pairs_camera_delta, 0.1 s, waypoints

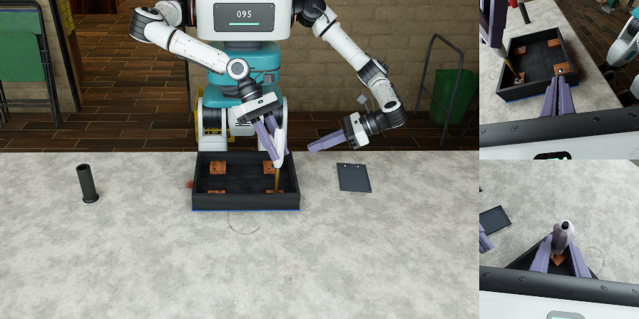R 111 -16 1133, 44 90 3, -74 38 -56, 28. L 228 -37 1273, -86 37 35, 11 -54 84, 2. Base. Camera 781, 0 -83 -56

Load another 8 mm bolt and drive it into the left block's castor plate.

R: position x=-1 y=+4 z=+4 rotation rx=+0.3 ry=-0.1 rz=+0.3 grip=-28 | L: position x=-7 y=+0 z=+0 rotation rx=+0.8 ry=-0.5 rz=-0.2 grip=-2 | base forward=+0 left=+0 turn_left=+0.0
